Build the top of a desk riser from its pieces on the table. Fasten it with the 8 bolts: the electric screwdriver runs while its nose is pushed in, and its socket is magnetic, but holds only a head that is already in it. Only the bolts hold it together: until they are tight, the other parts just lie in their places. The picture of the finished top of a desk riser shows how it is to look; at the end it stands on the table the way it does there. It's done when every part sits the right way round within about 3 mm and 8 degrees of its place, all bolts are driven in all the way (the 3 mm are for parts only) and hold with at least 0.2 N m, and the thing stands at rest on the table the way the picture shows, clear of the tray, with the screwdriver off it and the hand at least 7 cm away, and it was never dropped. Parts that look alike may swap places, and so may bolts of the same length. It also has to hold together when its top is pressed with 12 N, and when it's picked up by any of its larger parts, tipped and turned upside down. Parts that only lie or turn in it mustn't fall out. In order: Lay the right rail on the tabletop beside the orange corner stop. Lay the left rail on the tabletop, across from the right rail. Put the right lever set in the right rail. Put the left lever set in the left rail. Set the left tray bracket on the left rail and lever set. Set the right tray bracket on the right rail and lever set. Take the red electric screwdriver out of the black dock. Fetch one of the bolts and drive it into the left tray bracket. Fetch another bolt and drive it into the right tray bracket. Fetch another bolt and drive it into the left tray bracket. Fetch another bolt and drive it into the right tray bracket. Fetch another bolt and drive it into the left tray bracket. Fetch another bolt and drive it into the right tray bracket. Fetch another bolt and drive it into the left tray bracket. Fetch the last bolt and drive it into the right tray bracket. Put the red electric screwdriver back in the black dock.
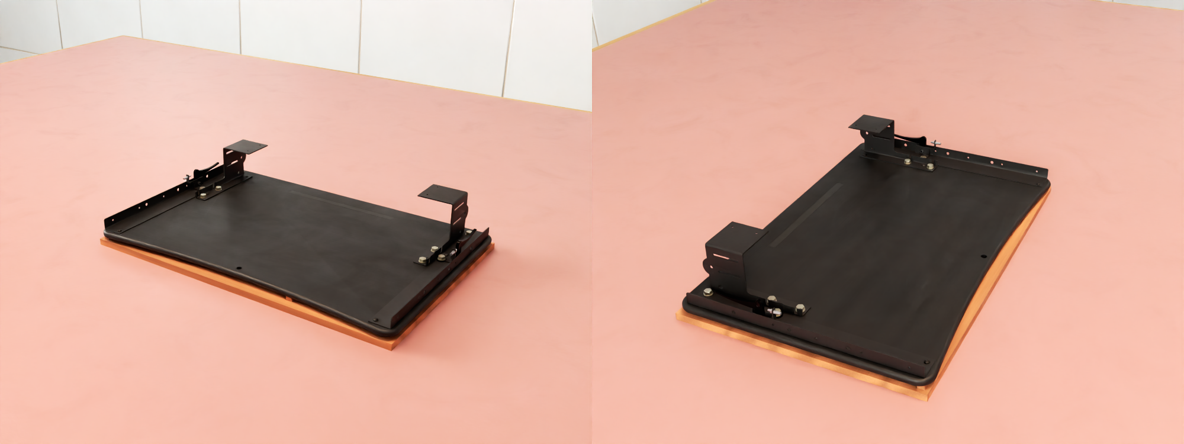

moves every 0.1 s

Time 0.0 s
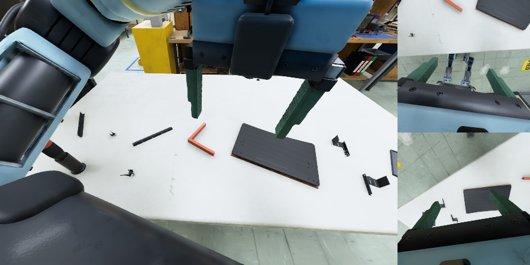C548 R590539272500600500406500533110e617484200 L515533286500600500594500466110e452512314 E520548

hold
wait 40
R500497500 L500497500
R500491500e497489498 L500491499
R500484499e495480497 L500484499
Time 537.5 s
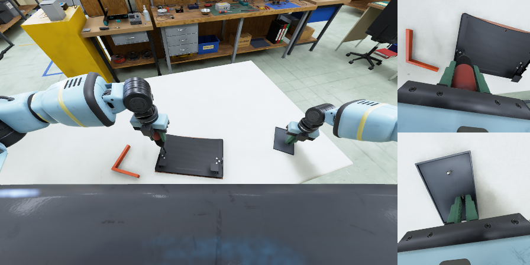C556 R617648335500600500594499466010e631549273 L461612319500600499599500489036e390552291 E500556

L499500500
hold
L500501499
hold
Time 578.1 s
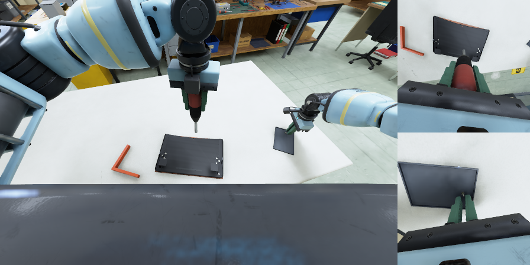C556 R622647350500600500505500600009e621552284 L499570320500600499599500488036e425530306 E500556

R500506500500495500500
R500504500
hold
R500501500
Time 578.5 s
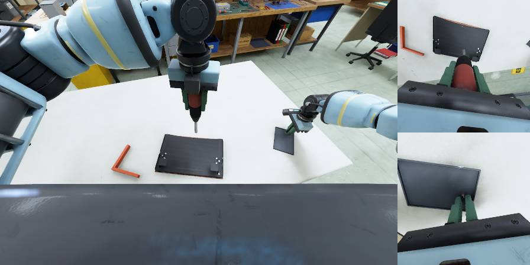C556 R622649350500600500503500600009e620553284 L499570320500600499599500488036e425530306 E500556

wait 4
R500501500
R500503501
R500503501500500500503
R500502500500500500503
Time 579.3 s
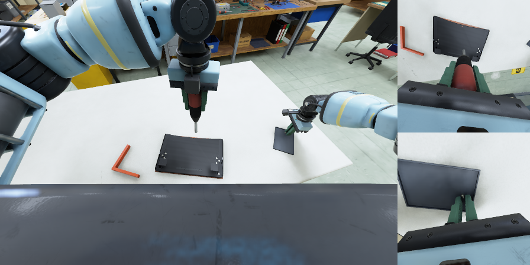C556 R622649350500600500503500600011e620554285 L499570321500600499599500488036e425530306 E500556

R500503499500500500496
hold
R500502500500500500495
hold
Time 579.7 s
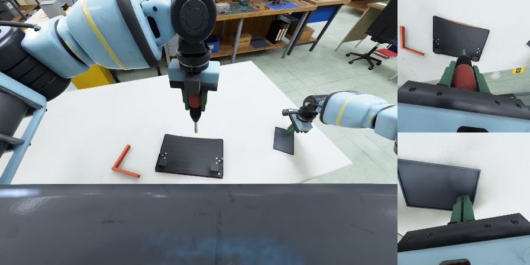C556 R622649350500600500503500600002e620554285 L499571321500600499599500488036e425531306 E500556

hold
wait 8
R500501500
R500499500
R500494500
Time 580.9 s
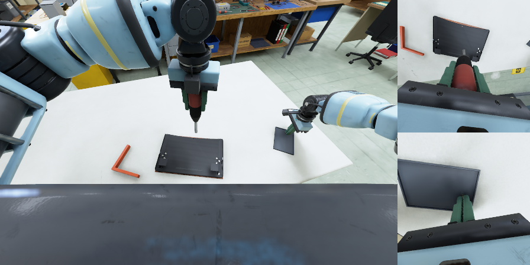C556 R622649350500600500503500600002e620554284 L499570320500600499599500488036e425530306 E500556

R501488500
R501480500
R500475499
R500474500
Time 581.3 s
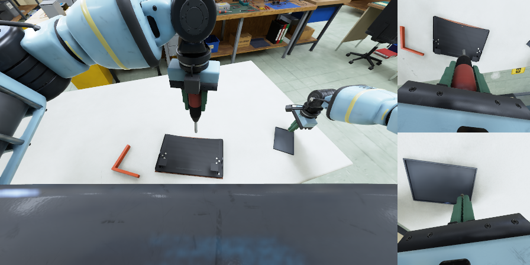C556 R622641350500600501503499600002e623549282 L499570320500600499599500488036e425530306 E500556

R500476500
R500482500
R500488500
R500494500
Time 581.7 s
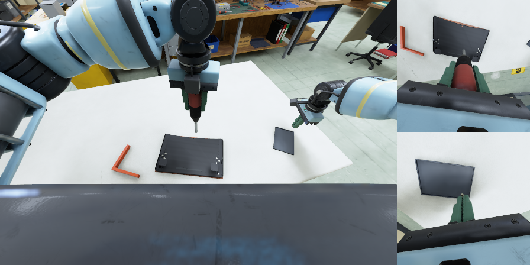C556 R622633350500600500503500600002e625544281 L499570320500600499599500488036e425530306 E500556

hold
hold
hold
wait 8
R497499497501500501500
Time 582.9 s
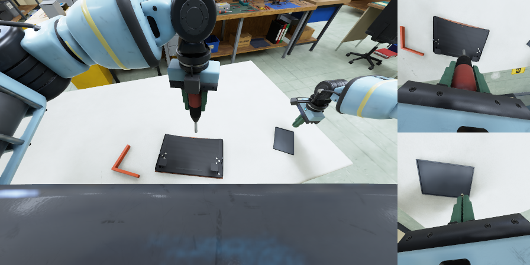C556 R622632350500600500503500600002e625544281 L499570320500600499599500488036e425530306 E500556

R493499494501501503500
R486498488503504507500
R477496481504506511500
R469495475506507514500
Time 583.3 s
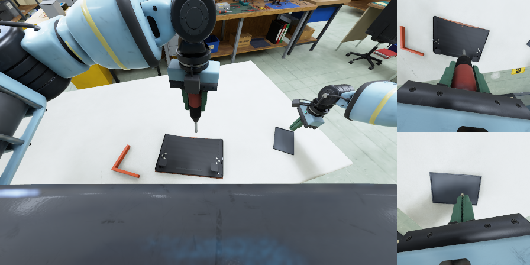C556 R614631344488599506510495599002e631543274 L499570320500600499599500488036e425530306 E500556

R463494471507509517500
R461492468508510519500e523498460
R461491468508510519500
R461490469508509519500
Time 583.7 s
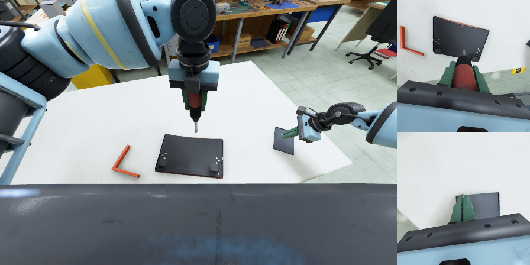C556 R597628330464591522527488596002e641542257 L499571321500600499599500488036e425530306 E500556

R462491469507509519500
R462491469508510520500
R461491469508510519500
R462490469508509519500
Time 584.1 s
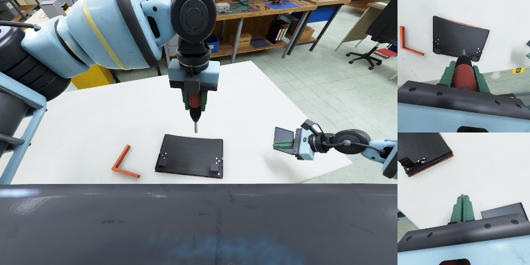C556 R580623317445574538544487589002e646544241 L499571321500600499599500488036e425530306 E500556

R463490469508509519500
R465490469508510519500
R465489469508509519500
R464489470508509518500
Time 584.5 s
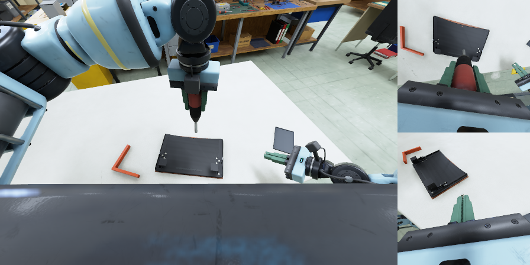C556 R564619303434551555559491580002e647546231 L499571321500600499599500488036e425530306 E500556

R463490471507509518500
R461490477507508516500
R461491485506507513500e494522528
R461495496504505509500
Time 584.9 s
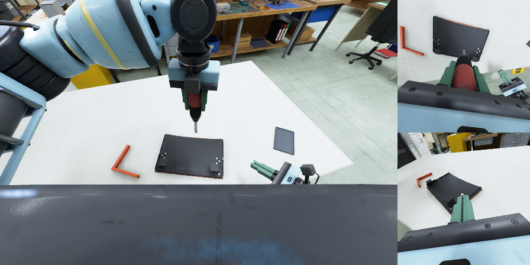C556 R547614294432531567570499572002e646551237 L499570320500600499599500488036e425530305 E500556

R460498507502503505500
R458499515501501502500 L500499501
R457501519 L500504501
R456500521e468520550 L500507501
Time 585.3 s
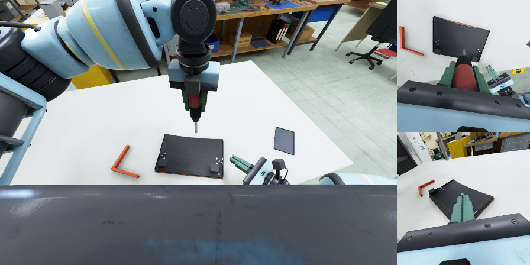C556 R528614301432527568571500571002e637563258 L499571320500600499599500488036e425531305 E500556

R456500521 L500509500
R457501521 L499511500
R458501520e462513539 L499511500
R461501518 L500508500
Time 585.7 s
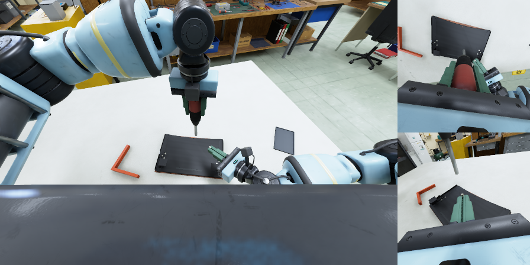C556 R509614310432527568571500571002e620570277 L499576320500600499599500488036e424533306 E500556

R466501517 L500505499
R475502514
R482502511 L500499500
R489502507
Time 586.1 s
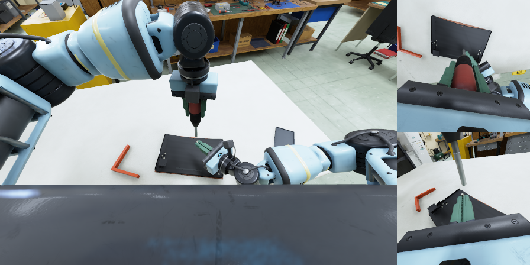C556 R500615316432527568571500571002e609573286 L499577320500600499599500488036e424534306 E500556

R494502505 L500499500
R497501503
hold
hold
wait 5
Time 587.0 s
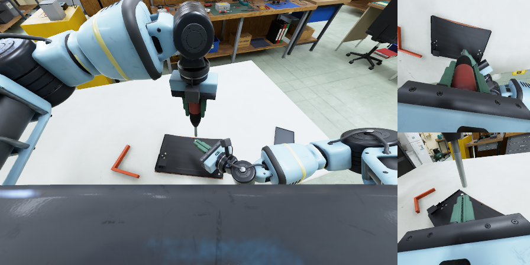C556 R498616317432527568571500571002e607573287 L499577320500600499599500488036e424534306 E500556

hold
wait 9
L500500499500496500500
L500501497500490500500
L500502495500484500500e497498499
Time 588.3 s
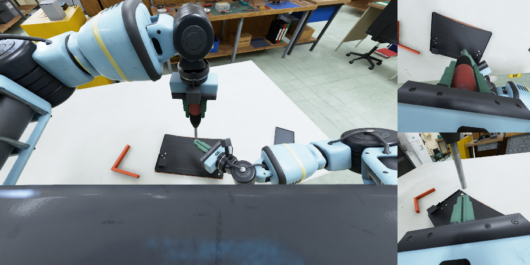C556 R498616317432527568571500571002e607573287 L499578320500600499600500499036e424535306 E500556

L499502494500478500500
L499502495500475500500
L499504496500475500500
L500503498500479500500
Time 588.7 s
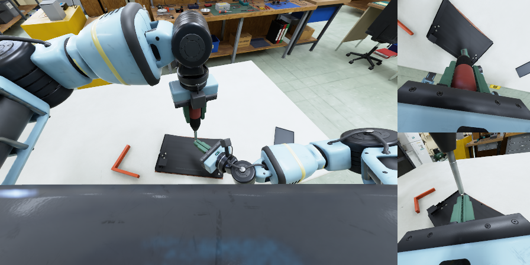C556 R498616317432527568571500571002e607574287 L498580318500600499594500535036e423535306 E500556

L500502500500484500500
L500501500500496500500
L499500500500510500500
L499500500500519500500
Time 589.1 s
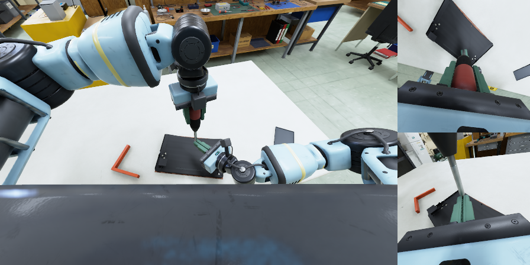C556 R498616317432527568571500571002e607573287 L498581318501600499594500533036e422536306 E500556

L499500500500524500500e499499500
L500500499500527500500
L500499499500527500500
L501499499500527500500
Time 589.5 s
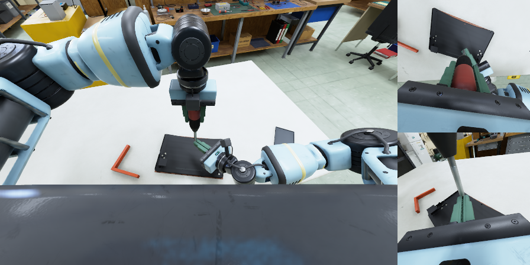C556 R498616317432528568571500571002e607573287 L498581318500600499600500493036e422536306 E500556

L501499499500527500500
L502499500500527500500
L502500501499527500500e501499500
R500499500 L501500501499527499500
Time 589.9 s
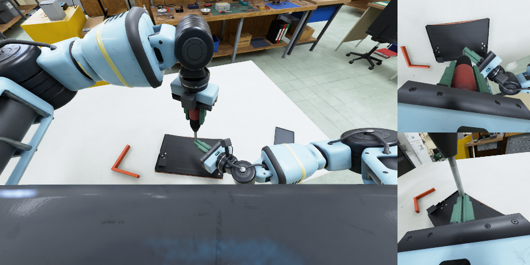C556 R498616317432528568571500571002e607573287 L498581318499600498588500453036e424536306 E500556

L500499501500526499500
L499499501500510499500
L498500500500488499500
L499500499501476500500
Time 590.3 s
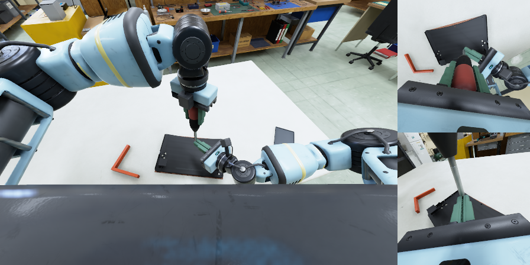C556 R498616317432528568571500571002e607573287 L498581318500600498587499451036e423537306 E500556

L499500498501473500500
L500499498500473500500e499497499
L501499499500473500500
L502499500500473500500
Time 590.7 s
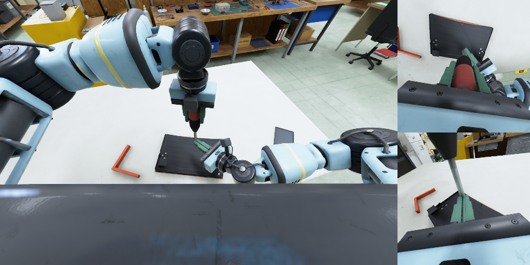C556 R498616318432527568571500571001e607573287 L498582318500600499600500491036e423537306 E500556

L501500500499473500500
R500500500 L501499500499473499500
L500499500500473499500e498496500
L500499500500473500500
